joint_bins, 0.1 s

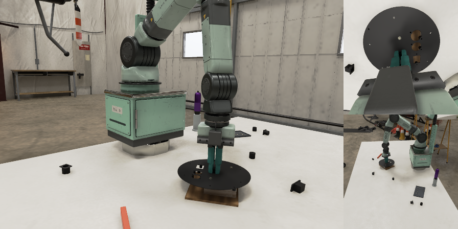R joints -1 49 -6 120 22 12 32, 399 -56 820, 0 0 -100, -83 -56 0, 8. Camera 806 -572 1091, -74 65 -19, 66 75 2

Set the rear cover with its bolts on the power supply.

128 129 128 128 128 128 128 0
